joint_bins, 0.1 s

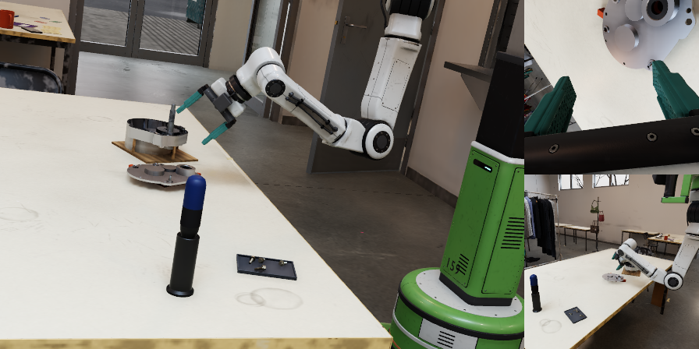R joints -65 9 52 113 -30 -83 -61, 827 -6 166, 61 -27 -75, -68 30 -66, 86. Torso joints 510. Base. Camera 1245 1670 553, -33 -90 -27, -94 29 17

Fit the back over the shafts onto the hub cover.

141 140 127 121 133 121 107 232 128 128 128 128
